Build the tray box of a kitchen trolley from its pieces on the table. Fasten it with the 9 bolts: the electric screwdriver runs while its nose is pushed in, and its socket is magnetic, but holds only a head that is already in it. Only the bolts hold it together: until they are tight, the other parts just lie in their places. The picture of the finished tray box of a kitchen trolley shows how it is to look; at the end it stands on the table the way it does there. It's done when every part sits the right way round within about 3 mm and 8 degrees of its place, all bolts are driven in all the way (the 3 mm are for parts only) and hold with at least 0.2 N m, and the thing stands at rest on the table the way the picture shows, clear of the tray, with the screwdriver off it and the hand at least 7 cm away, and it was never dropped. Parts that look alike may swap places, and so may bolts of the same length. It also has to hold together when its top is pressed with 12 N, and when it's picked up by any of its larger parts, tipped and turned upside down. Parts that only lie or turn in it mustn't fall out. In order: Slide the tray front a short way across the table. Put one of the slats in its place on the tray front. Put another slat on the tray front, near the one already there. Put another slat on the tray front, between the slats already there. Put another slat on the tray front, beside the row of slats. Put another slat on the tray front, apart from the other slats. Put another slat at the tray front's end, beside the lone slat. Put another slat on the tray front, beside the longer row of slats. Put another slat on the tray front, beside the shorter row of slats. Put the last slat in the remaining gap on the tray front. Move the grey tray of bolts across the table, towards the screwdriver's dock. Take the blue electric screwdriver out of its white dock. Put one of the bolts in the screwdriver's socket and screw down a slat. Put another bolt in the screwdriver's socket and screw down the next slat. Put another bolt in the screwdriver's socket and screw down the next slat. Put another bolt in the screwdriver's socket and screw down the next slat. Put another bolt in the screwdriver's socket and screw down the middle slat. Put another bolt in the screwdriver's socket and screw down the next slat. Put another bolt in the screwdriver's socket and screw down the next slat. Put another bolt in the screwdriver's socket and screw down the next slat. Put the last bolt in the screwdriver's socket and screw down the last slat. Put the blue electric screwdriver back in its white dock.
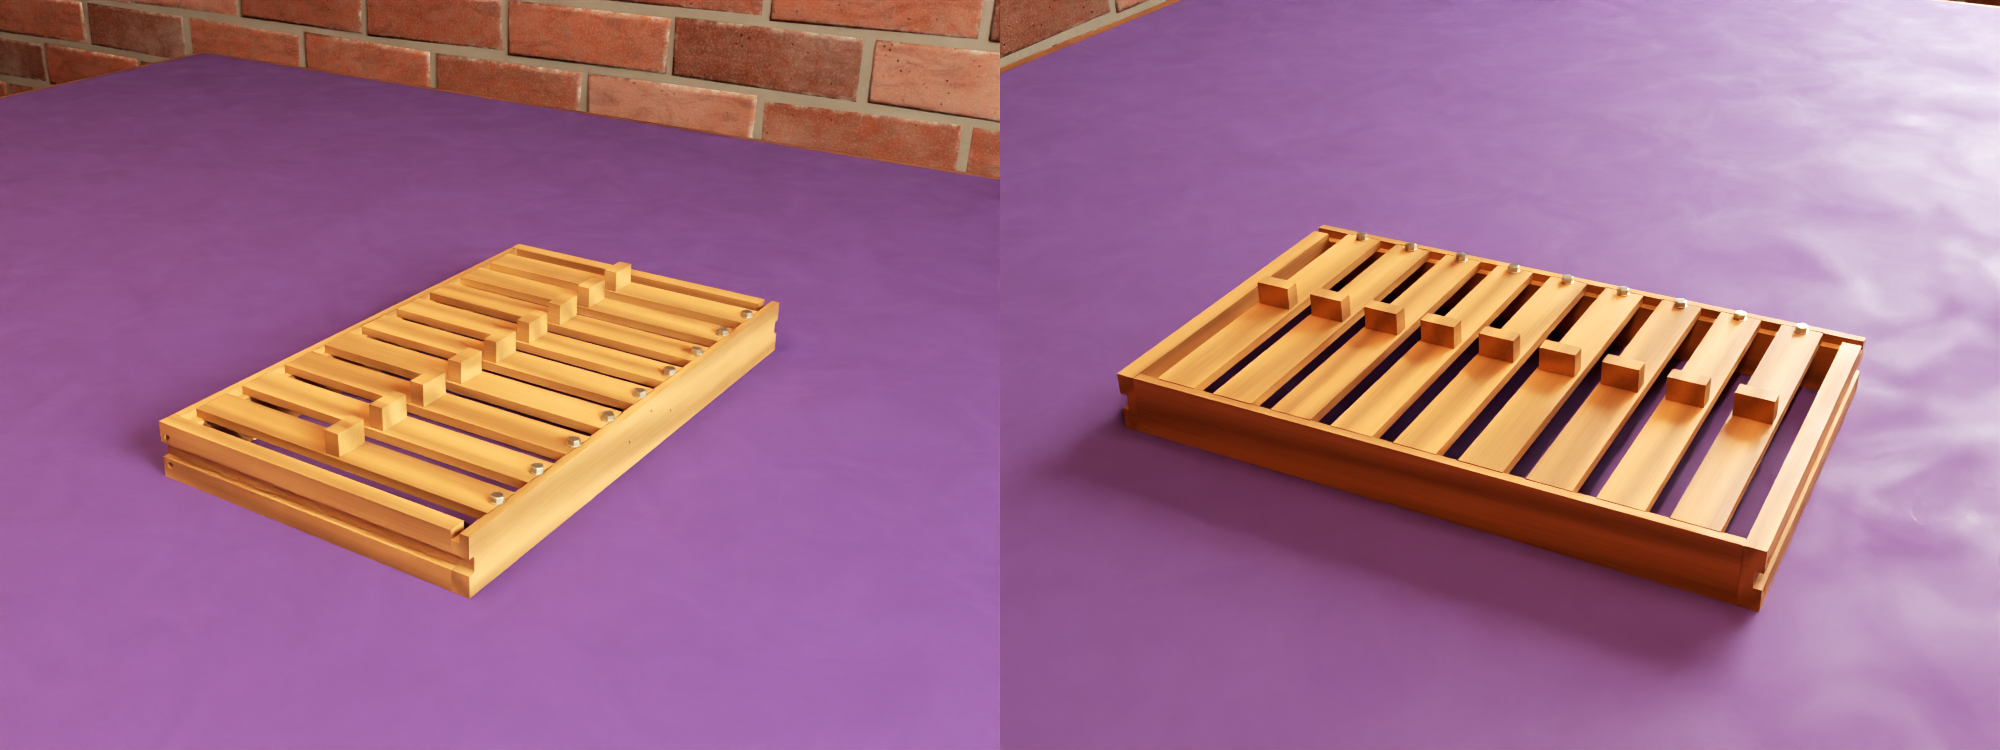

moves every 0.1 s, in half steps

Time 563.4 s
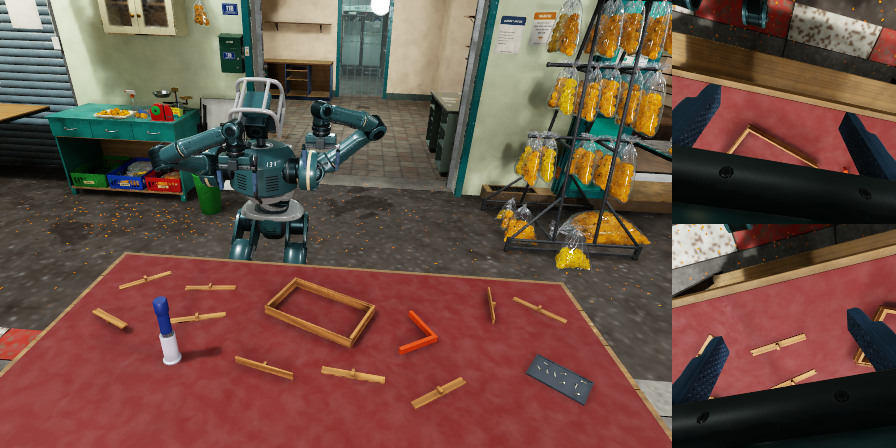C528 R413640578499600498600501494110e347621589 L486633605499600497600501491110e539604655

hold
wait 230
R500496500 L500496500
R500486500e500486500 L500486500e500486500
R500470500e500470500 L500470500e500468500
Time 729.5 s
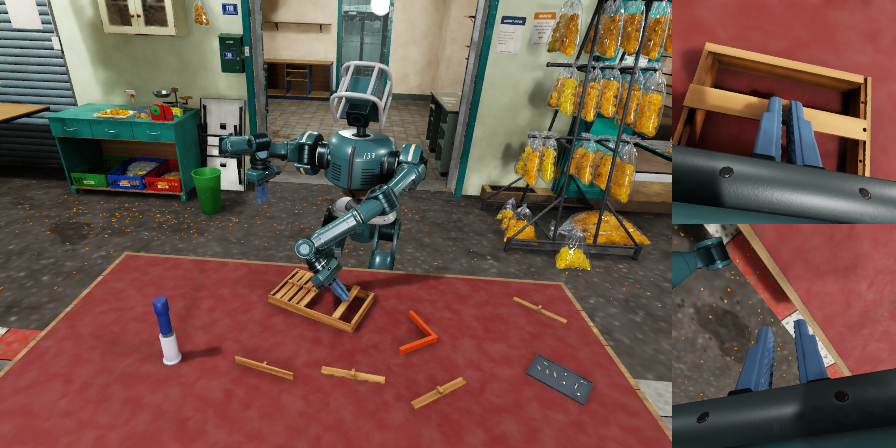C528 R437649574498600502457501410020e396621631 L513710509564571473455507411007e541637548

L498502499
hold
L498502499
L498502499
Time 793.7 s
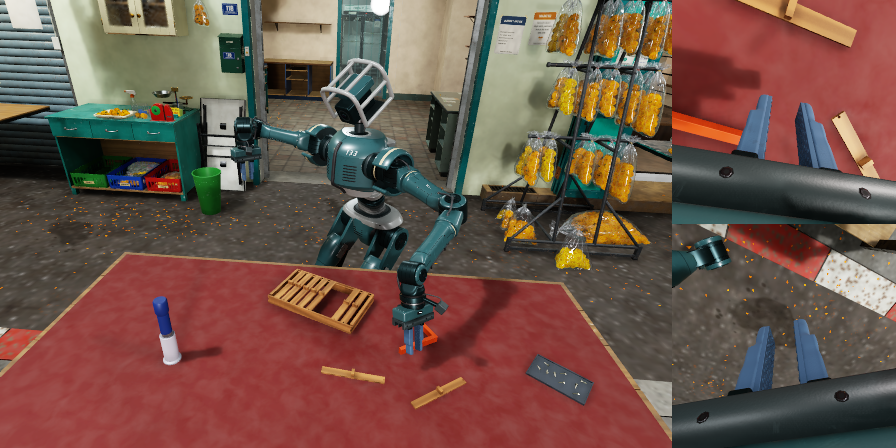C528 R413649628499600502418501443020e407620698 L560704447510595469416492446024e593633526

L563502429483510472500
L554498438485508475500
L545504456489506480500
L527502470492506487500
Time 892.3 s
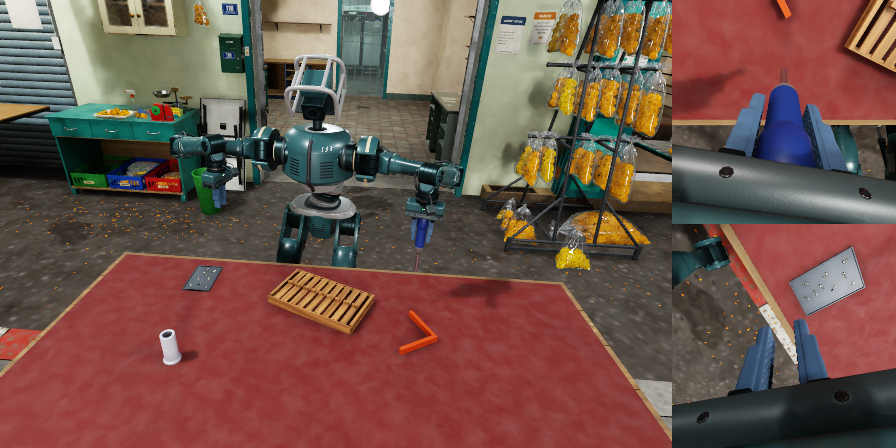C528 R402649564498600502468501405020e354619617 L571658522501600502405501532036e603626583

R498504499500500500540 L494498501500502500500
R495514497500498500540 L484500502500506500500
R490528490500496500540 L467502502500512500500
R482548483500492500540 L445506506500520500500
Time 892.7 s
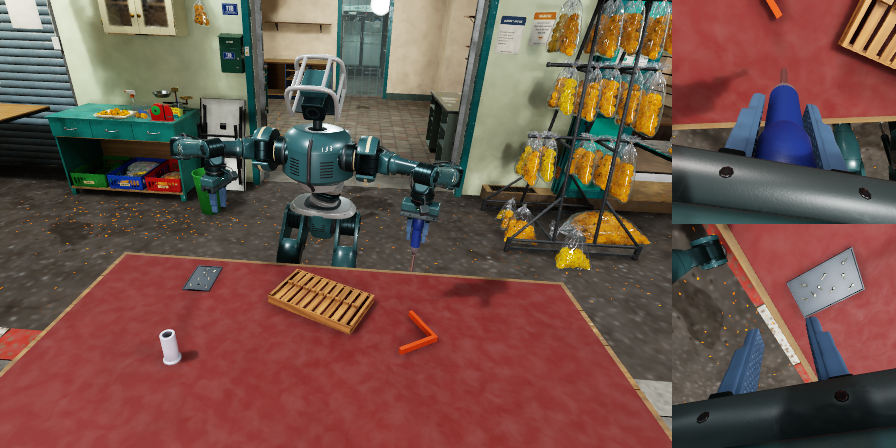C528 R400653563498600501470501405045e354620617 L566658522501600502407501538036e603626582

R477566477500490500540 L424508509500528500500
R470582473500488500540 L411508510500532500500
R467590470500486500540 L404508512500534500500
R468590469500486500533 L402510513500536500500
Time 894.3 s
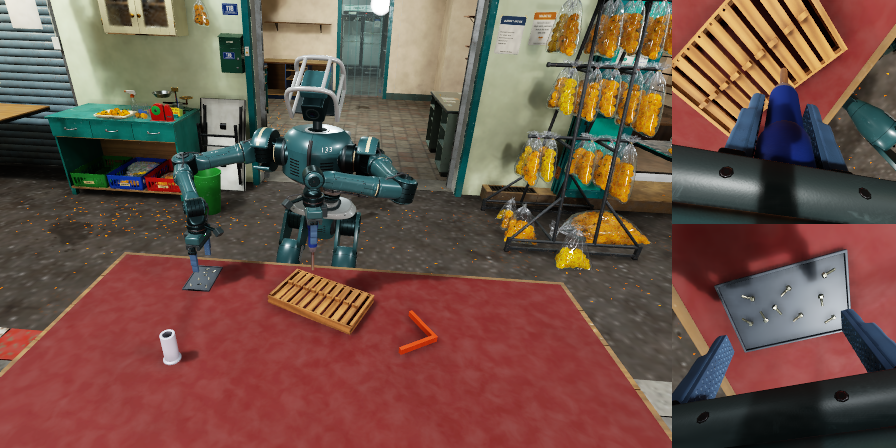C528 R384698547497600501493501400100e355636614 L484668531503600499488501599036e556627548

L402510513500536500500
L402508513500536500500
L404508512499536502500
L406508511499536502500
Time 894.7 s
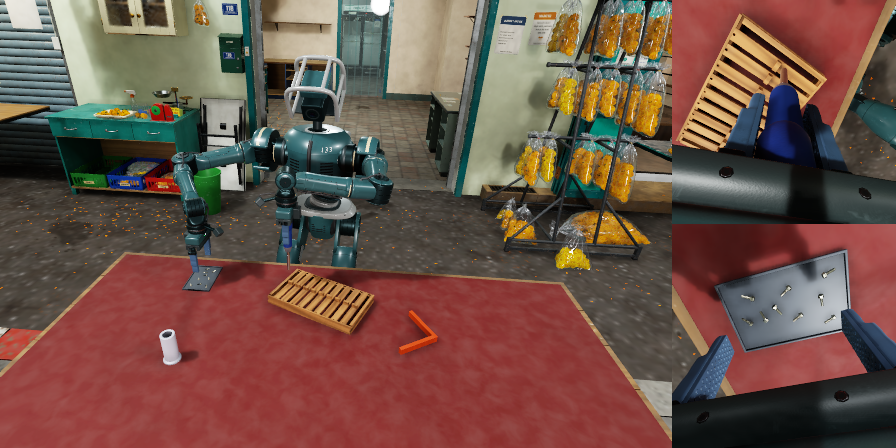C528 R384698547497600501493501400100e355636614 L463670533503600499515501599036e536627546

L406508511499534502500
L414506509500532500500
L429506508500526500500
L451504505499518502500
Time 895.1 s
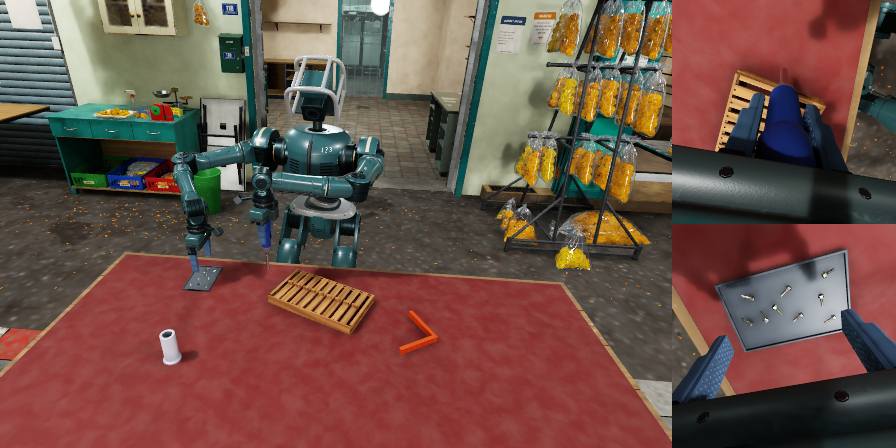C528 R384698547497600501493501400100e355636614 L446672534503600499536500593036e518627548

L471500504499512502500
L487498501
hold
hold
L502498501
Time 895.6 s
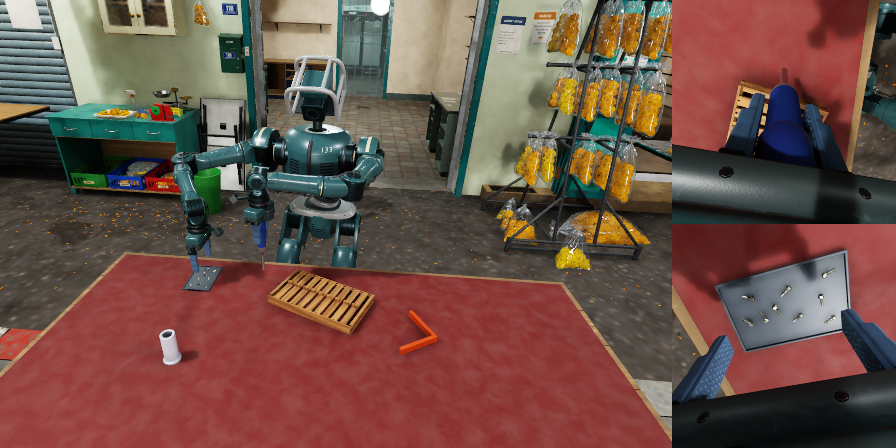C528 R384698547497600501493501400100e355636614 L443672534502600498540501592036e515626549

hold
hold
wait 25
R500500500500500500460
R500500500500506500460
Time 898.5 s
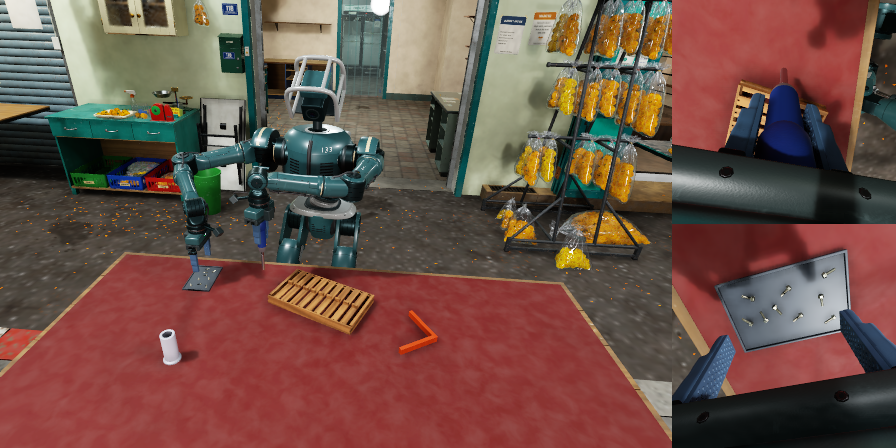C528 R384698547497600501492501400093e355636614 L443672535502600498540501592036e515626549

R497500501502512501460
R496500499505524503460
R494502498508538506460
R491502496509550508460
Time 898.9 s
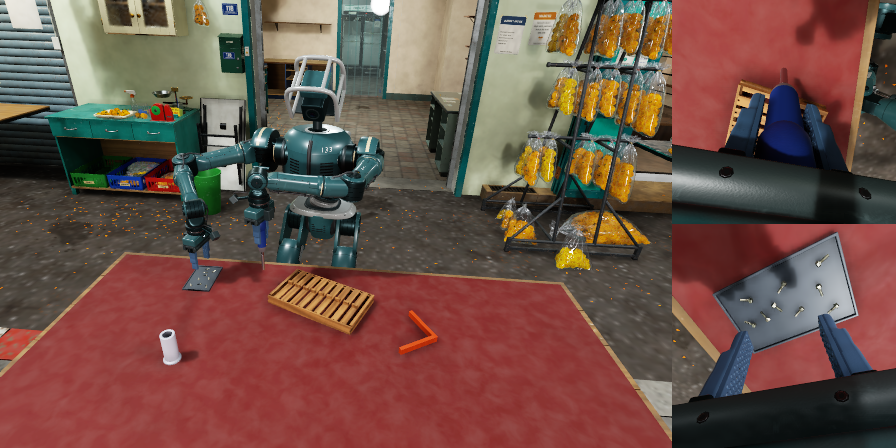C528 R384698547495600506471504405057e356636612 L443672535502600498540501592036e515626549

R488502497510556510460
R488500499509560511460
R489500498510562514466
R489506498509560516500
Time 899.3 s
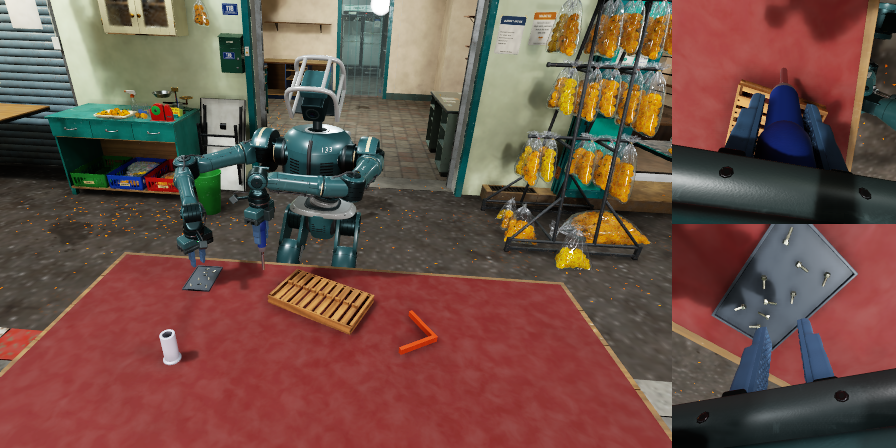C528 R382698545491598517432506427021e359637607 L443672535502600498540501592036e515626549

R491512496507556514500
R491524499505546513500
R493532500505534511500
R497536501503520507500
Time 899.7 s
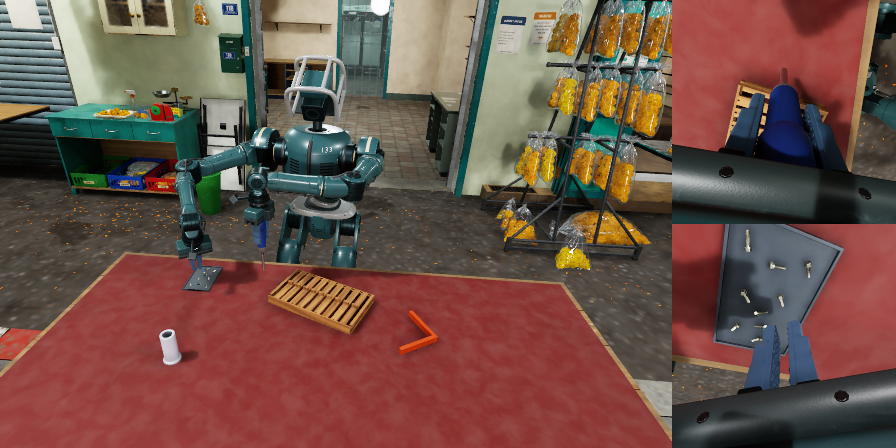C528 R381704545489596524412502452010e362639603 L443672535502600498540501592036e515626549

R500534500501508503500
R500526500499502502500
R500518500
hold
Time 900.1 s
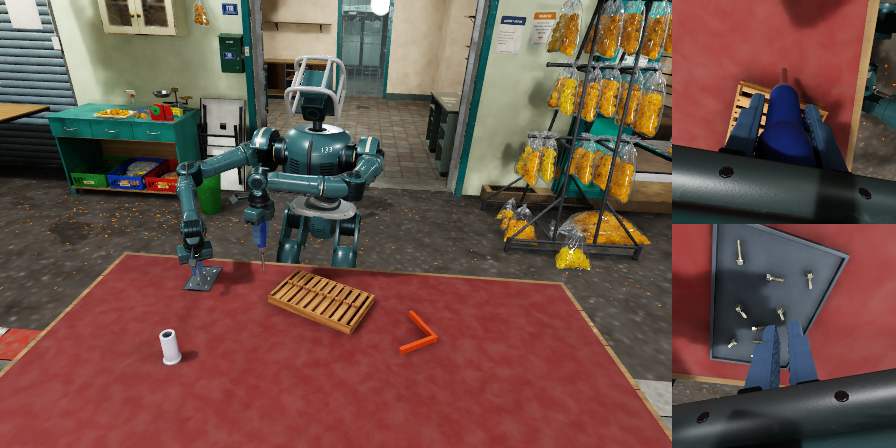C528 R381709545488596524411501454010e363641602 L443672535502600498540501592036e515626549

hold
hold
R500500500
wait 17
R500502500
R500506500
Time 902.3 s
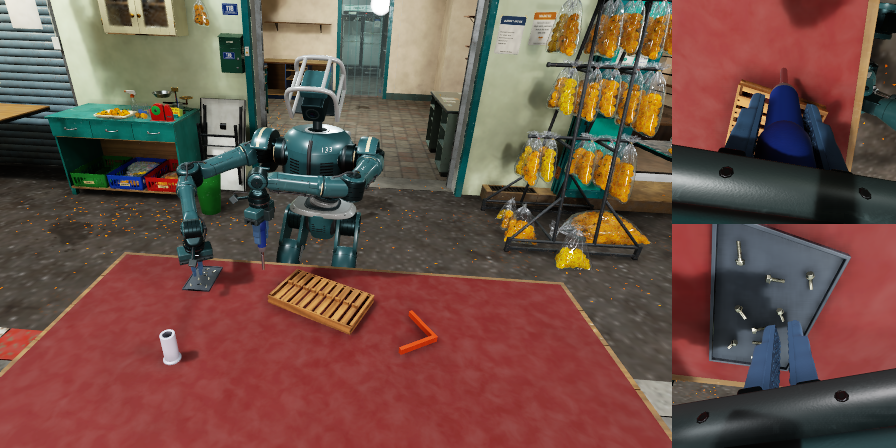C528 R381709545488596524411501454010e363642602 L443672535502600498540501592036e515626549

R500510500
R500510500
R500508500
R500508500
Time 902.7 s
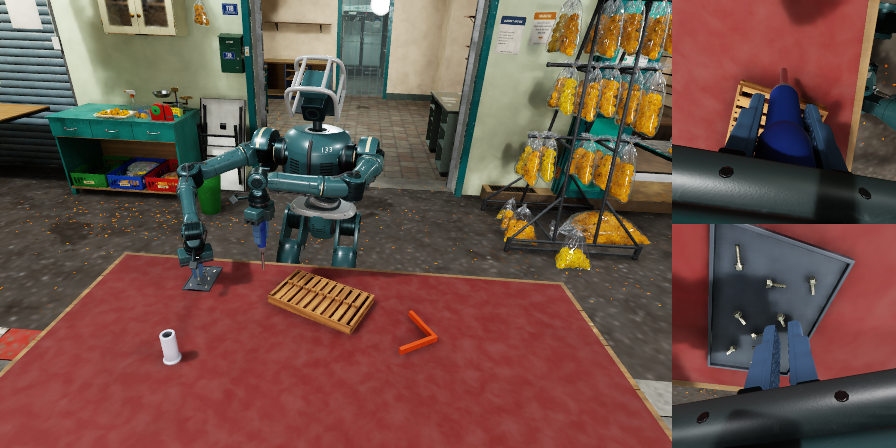C528 R381711545488596524411501454010e364643602 L443672535502600498540501592036e515626549

R500508500
R500506500
R500504500
R500504500
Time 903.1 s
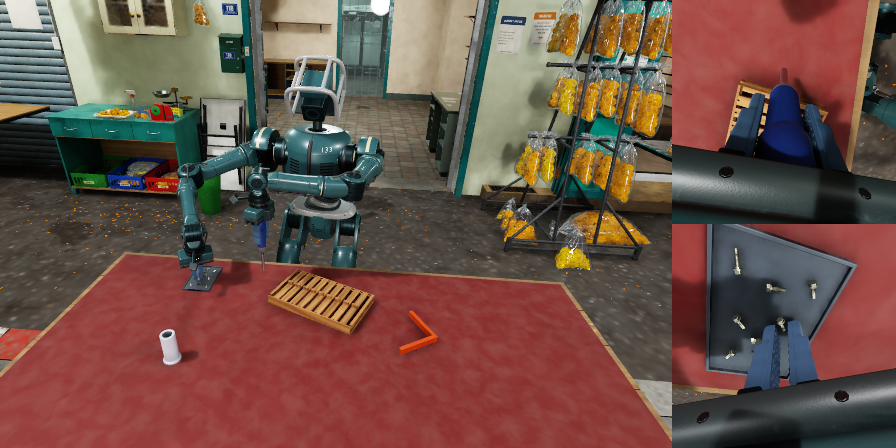C528 R381713544488596524411501454010e364643601 L443672535502600498540501592036e515626549

R500504500
R500504500
hold
R500500500
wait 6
R499500502
R498500503
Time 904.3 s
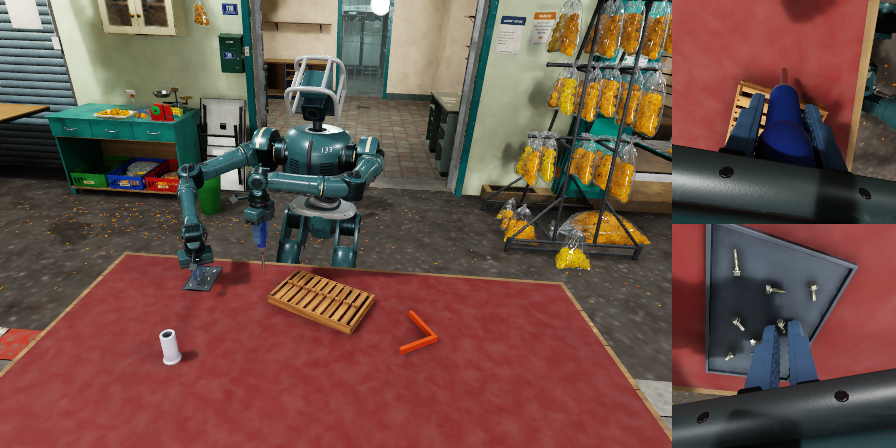C528 R381713544488596524411501454010e364643601 L443672535502600498540501592036e515626549

R499500504500500500491
hold
R499500502
hold
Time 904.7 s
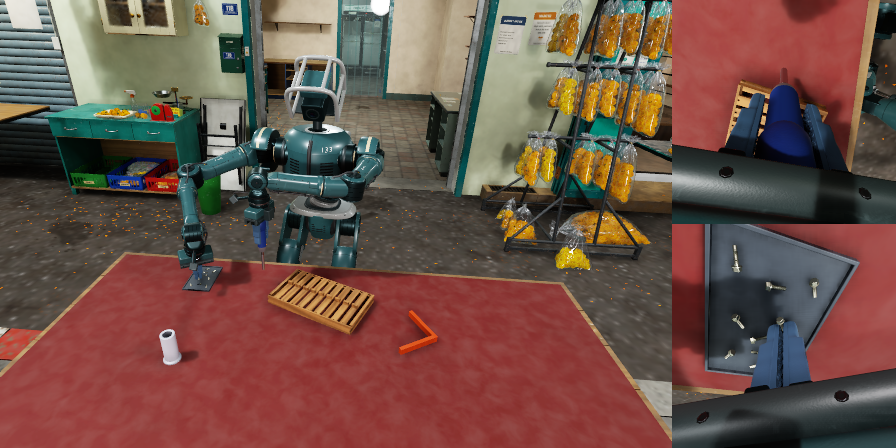C528 R381713545488596524411501454002e364643602 L443672535502600498540501592036e515626549

hold
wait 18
R500498500
R500492500
R502484501
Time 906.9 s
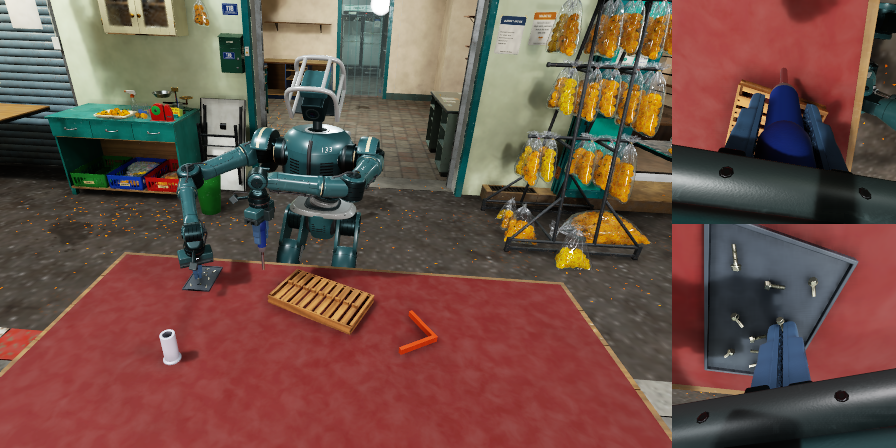C528 R381712545488596524411501454002e364643602 L443672535502600498540501592036e515626549

R507468500498500496500
R514454497497496491500
R528446495491492482500
R545452494485488473500
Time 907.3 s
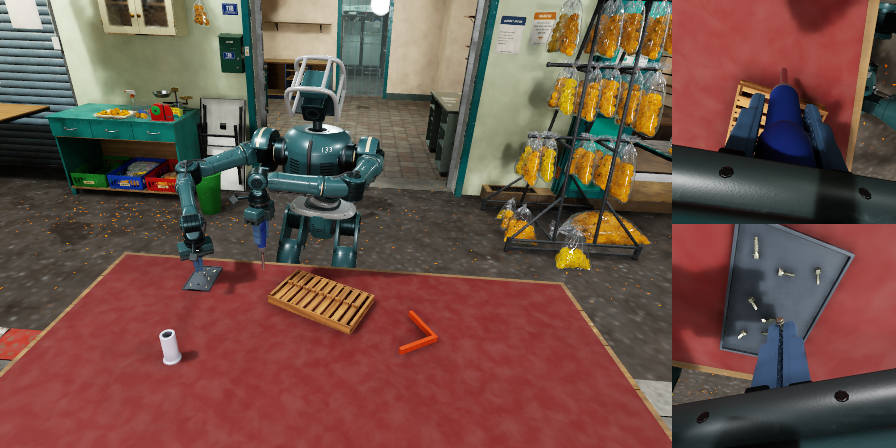C528 R384704545495598520413505451002e361640604 L443672534502600498540501592036e515626549

R562464491478482461500
R576476489474478453500
R583488489469478450500
R584494490463478451500
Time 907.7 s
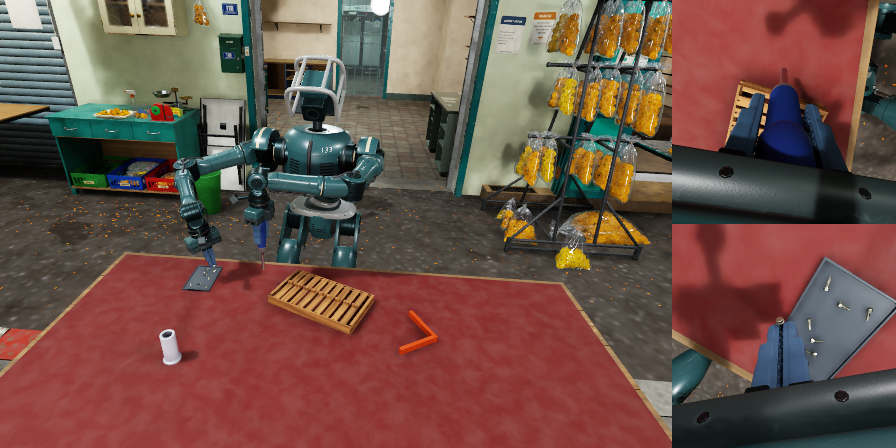C528 R397698544524597503426520436002e357641612 L443672535502600498540501592036e515626549

R584496490461478451500
R584496490458480452500
R586500491454482454500
R585502493453482456500
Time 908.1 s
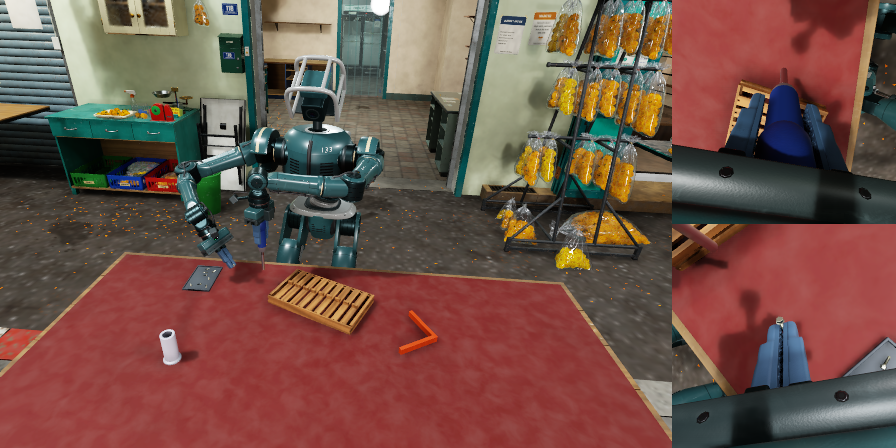C528 R414699543556580481444520420002e355648620 L443672535502600498540501592036e515626549

R583504491452484460500
R579508491453488463500
R569518491459492467500
R556526492468496476500
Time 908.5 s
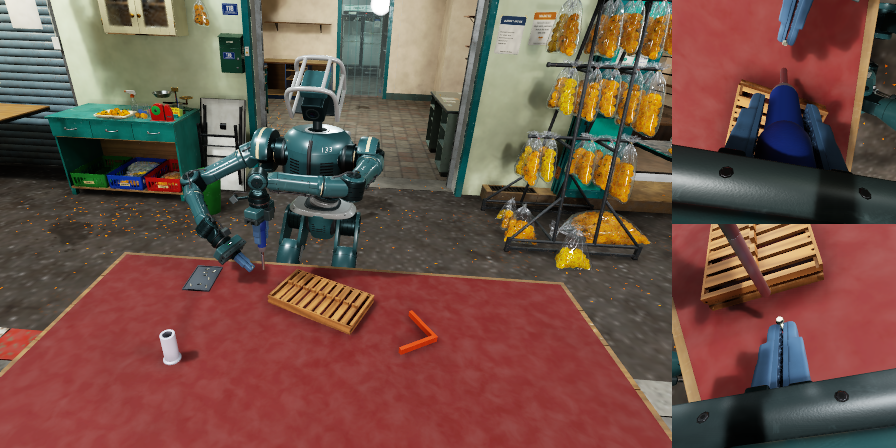C528 R429702542578553466456505410002e358660624 L443672535502600498540501592036e515626549

R546528490479498485500
R536524490488498492500
R523516491
R513508495
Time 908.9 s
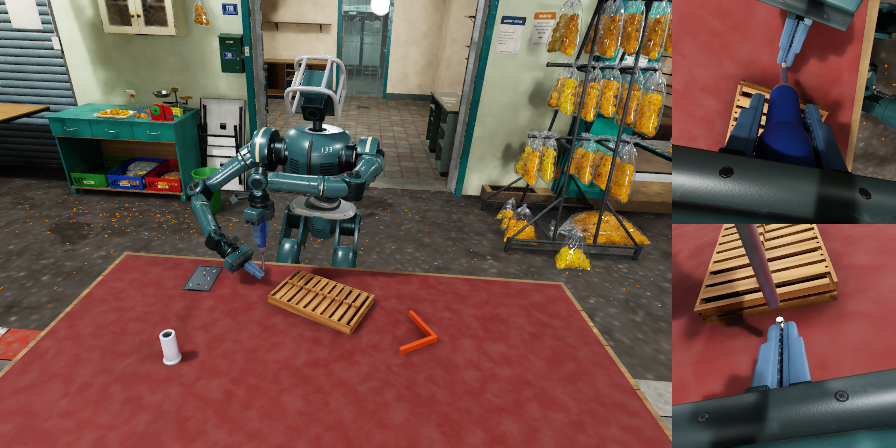C528 R437708540582543462458499409002e363669624 L443672534502600498540501592036e515626549

hold
hold
hold
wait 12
L500500500
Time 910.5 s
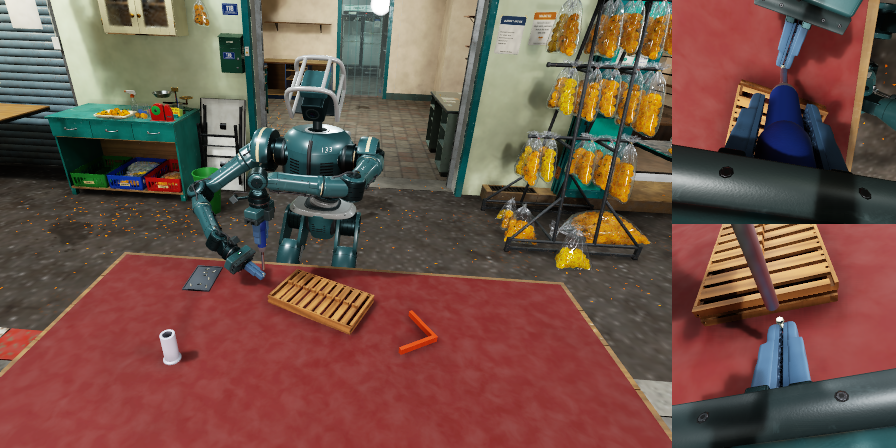C528 R437708539582543462458499409002e364669623 L443672535502600498540501592036e515626549

L500504500
L498508499
L498508499
L499506502
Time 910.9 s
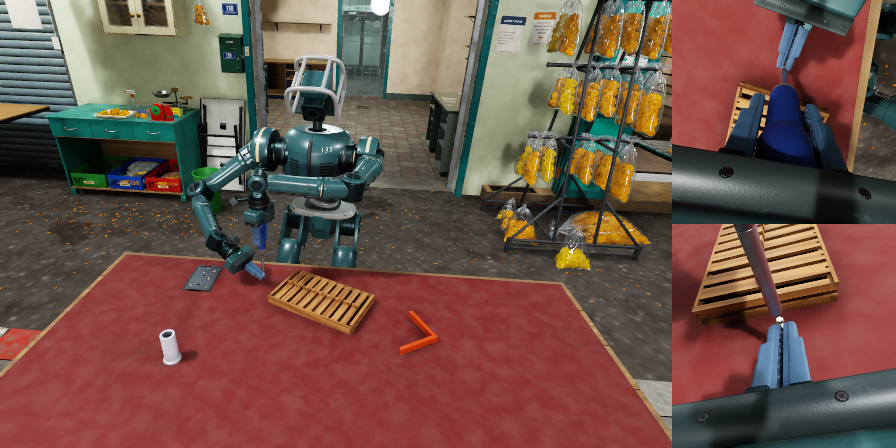C528 R437708539582543462458499409002e364669623 L443674534502600498540501592036e514627549

L499504502
L500502500
L501502498
hold
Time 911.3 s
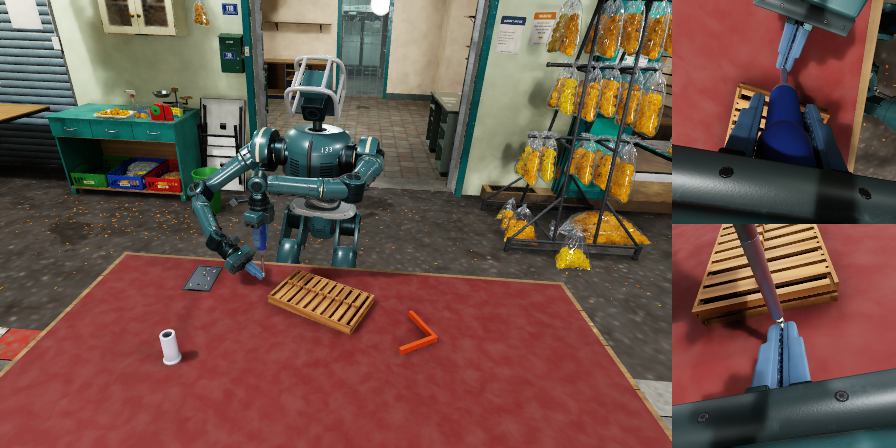C528 R437708539582543462458499409002e364669623 L443675534502600498540501592036e515628549

L500502500
hold
L500502500
hold
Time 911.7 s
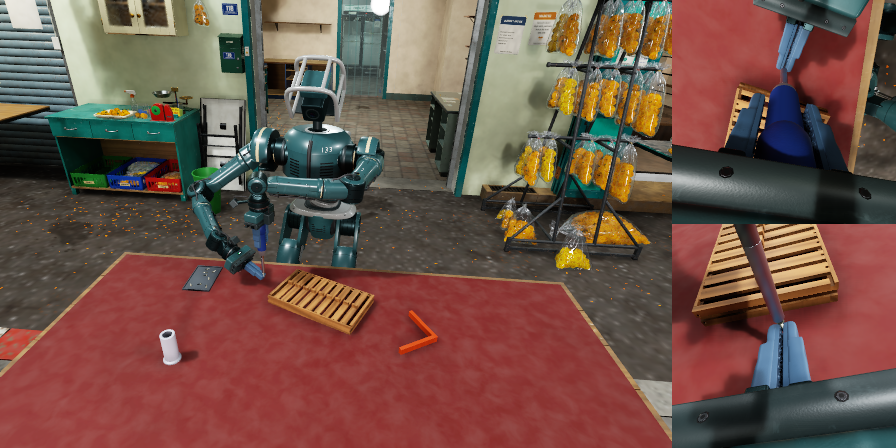C528 R437708539582543462458499409002e364669623 L443676534502600498540501592036e515628549

L500500500
L500500500
hold
L500502500
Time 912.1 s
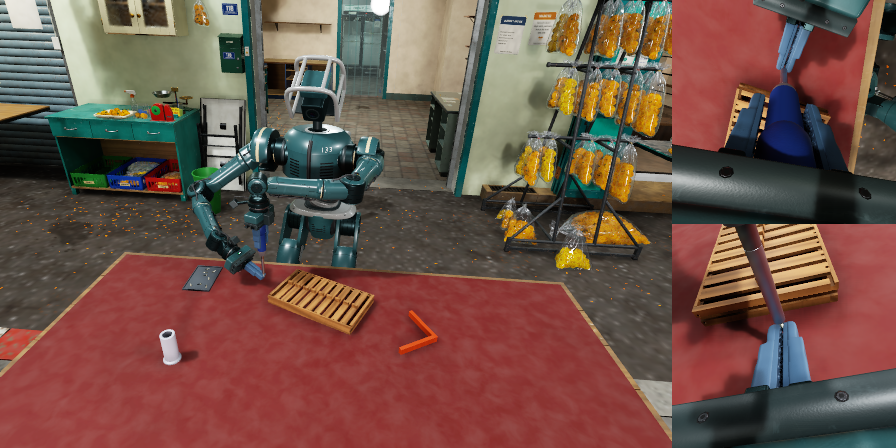C528 R437708539582543462458499409002e364669623 L443676534502600498540501592036e515628549

hold
L500502500
hold
R500498500 L500498500
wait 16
L499500497
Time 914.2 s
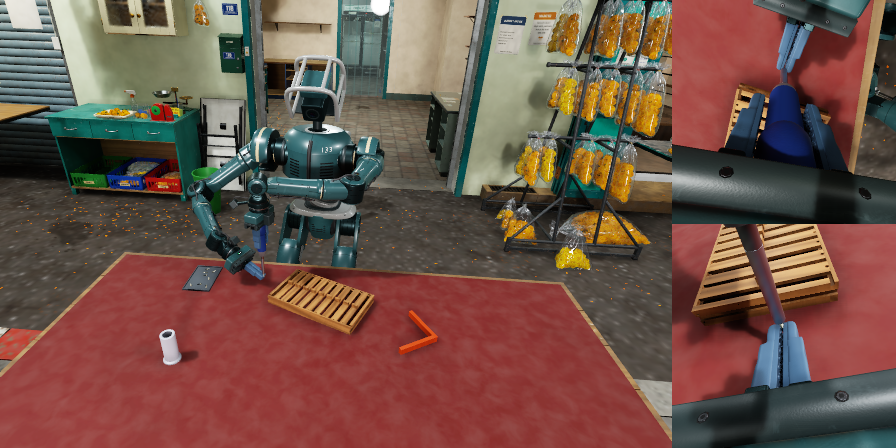C528 R437708539582543462458499409002e364669623 L443676534502600498540501592036e515629549

L501502496
L502502501
L503500507
L498500503
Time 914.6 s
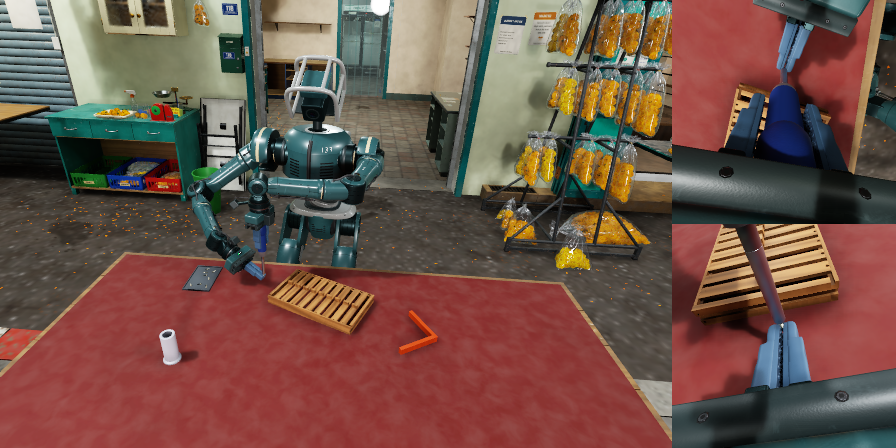C528 R437708539582543462458499409002e364669623 L443676535502600498540501592036e515629549

L494500498
L498500499
L508500503
L502500504
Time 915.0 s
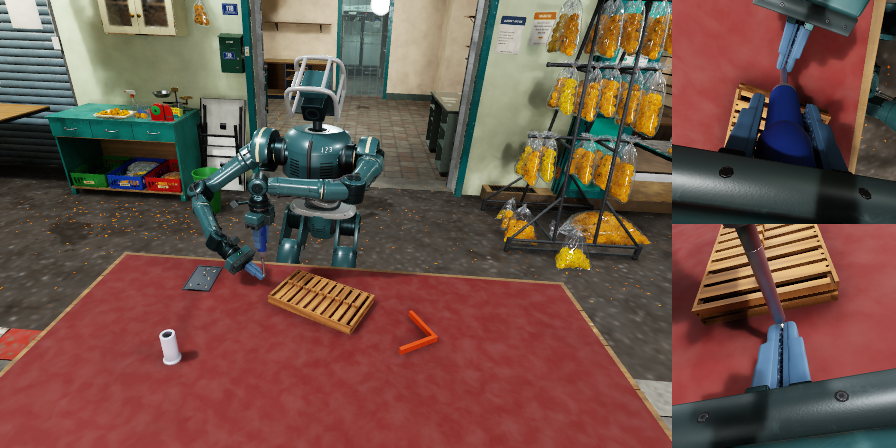C528 R437708539582543462458499409002e364669623 L443676534502600498540501592036e515629549

L493500503
L496500499
R500498500 L502500497
L504500498
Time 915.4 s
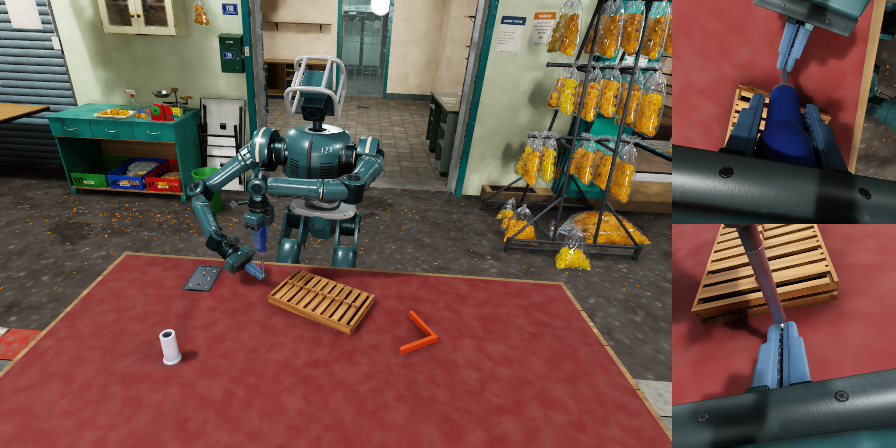C528 R437708539582543462458499409002e363669623 L443676534502600499540500592036e515629549

L501500503
hold
hold
hold
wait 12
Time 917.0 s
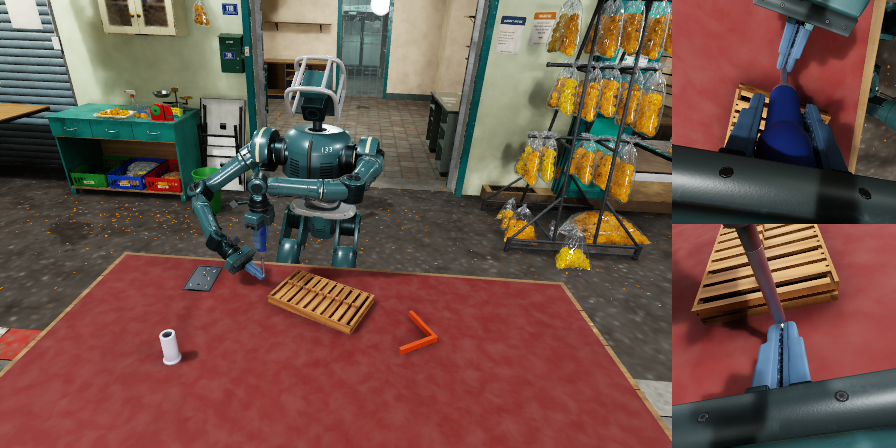C528 R437708539582543462458499409002e363669623 L443676534502600498540501592036e515629549

L504500498
L506500499
L502500504
L497500508
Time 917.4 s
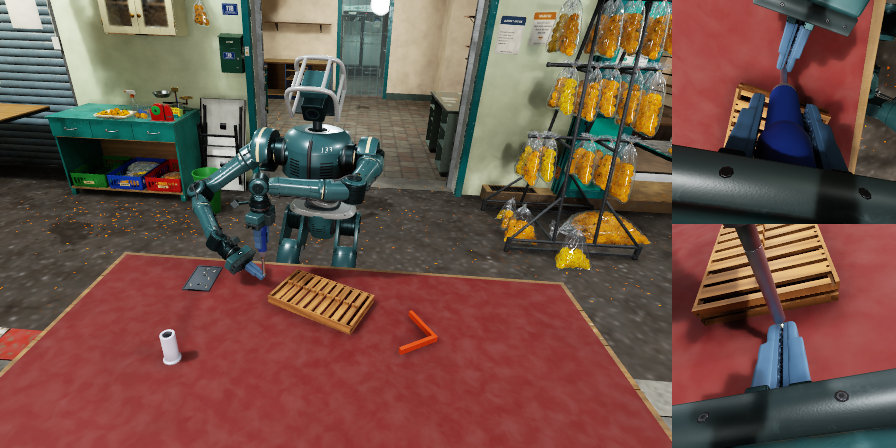C528 R437708539582543462458499409002e364669623 L443676535502600498539501592036e516629549

L497500501
L500498493
L503498499
L504498508
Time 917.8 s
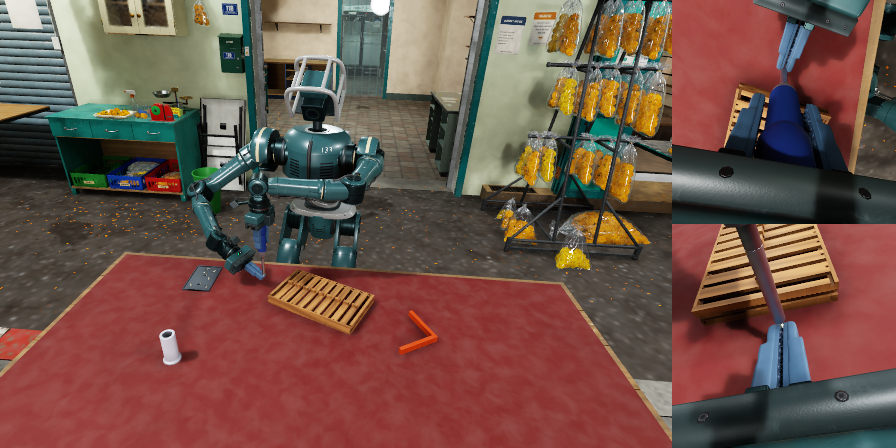C528 R437708539582543462458499409002e364669623 L443676534502600498540501592036e515629549

L498500506
L495500497
L499500497
L506500499
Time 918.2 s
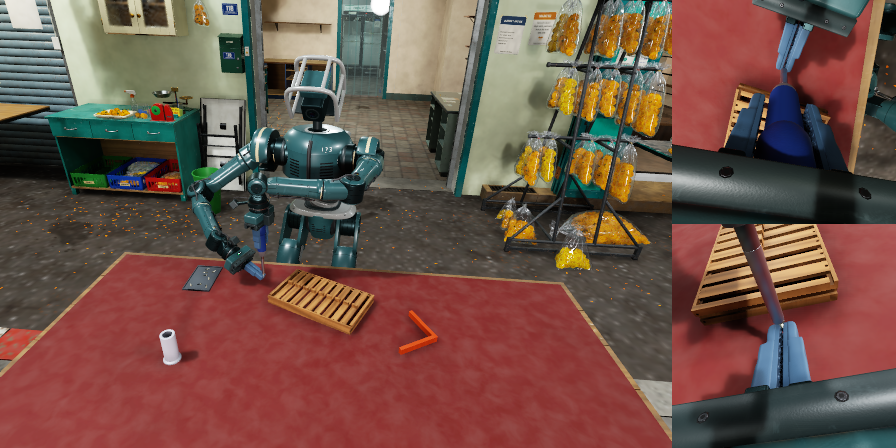C528 R437708539582543462458499409002e363669623 L443676534502600498540501592036e515629549

L504500501
L500500500
hold
hold
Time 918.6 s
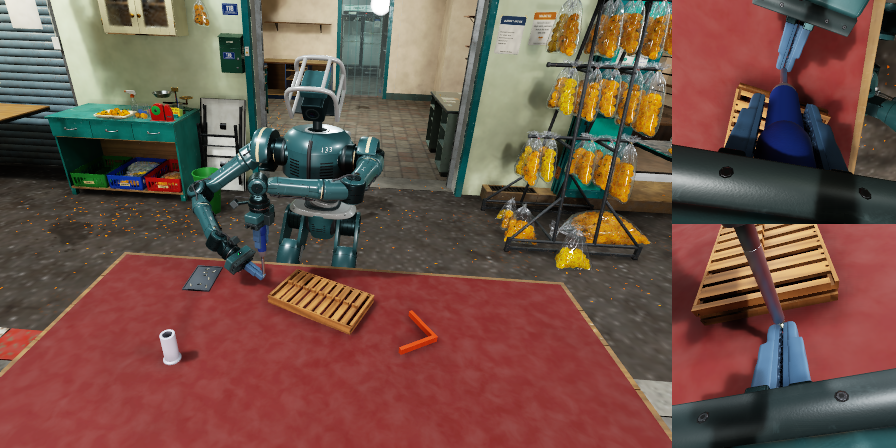C528 R437708539582543462458499409002e364669623 L443676534502600498540501592036e515629549

hold
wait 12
L503502502
hold
L497502501
